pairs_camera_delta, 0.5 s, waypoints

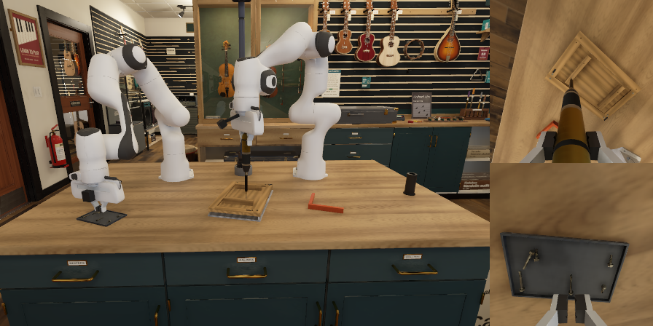R -524 163 1005, 1 96 26, 96 7 -29, 7. L 5 -80 1002, 0 97 26, -42 -23 88, 31. Camera 463, -1 -97 -26

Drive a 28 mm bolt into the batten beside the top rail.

R: position x=+0 y=+0 z=+0 grip=+1 | L: position x=+0 y=+6 z=+2 rotation rx=+0.2 ry=-0.2 rz=+0.1 grip=-31
